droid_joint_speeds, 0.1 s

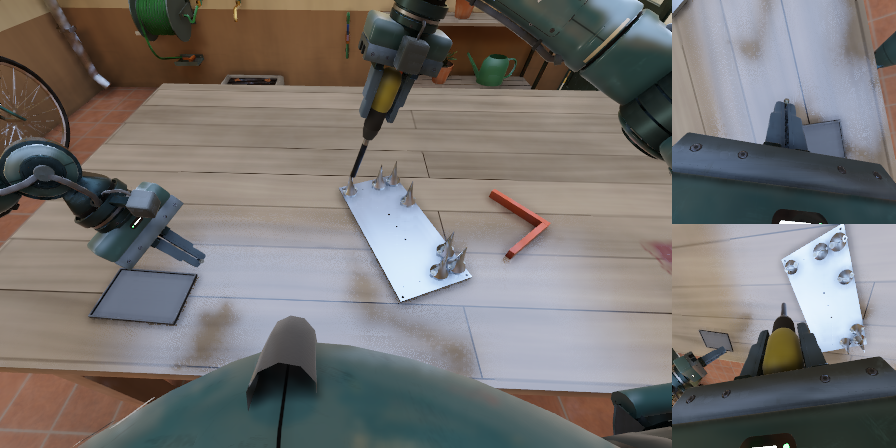R joints 92 31 -71 77 -83 99 48, 539 -134 243, 1 26 -97, 0 -97 -26, 35. L joints 80 64 -88 115 -78 65 -82, 405 180 88, -1 -46 -89, -78 56 -28, 2. Torso joints 309. Base. Camera 107 -10 474, 66 -8 -75, -13 -99 0

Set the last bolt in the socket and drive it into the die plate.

[-0.24, 0.24, 0.26, 0.83, 0.29, -0.40, 0.52, 0.99, -0.04, -0.20, 0.01, -0.02, 0.36, -0.49, 1.14, 1.00, 0.010, 0.000, 0.000, 0.00]
